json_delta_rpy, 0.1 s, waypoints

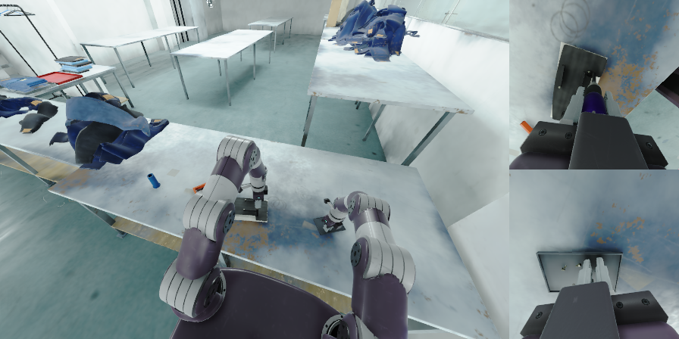R 540 -222 16, 0 0 -100, -64 77 0, 11. L 492 160 159, 0 -1 -100, -94 -35 0, 37. Base. Camera 22 24 894, 67 22 -71, 31 -95 0

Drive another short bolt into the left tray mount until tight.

{"right": {"position": {"x": -3.3, "y": -1.1, "z": -1.0}, "rotation": {"roll": 0.0, "pitch": 0.1, "yaw": 1.6}}, "left": {"position": {"x": -0.4, "y": 0.4, "z": -4.8}, "rotation": {"roll": 0.1, "pitch": 0.1, "yaw": 0.0}, "grip": 0.00}, "base": {"forward": 0.0, "left": -0.5, "turn_left": 0.0}}
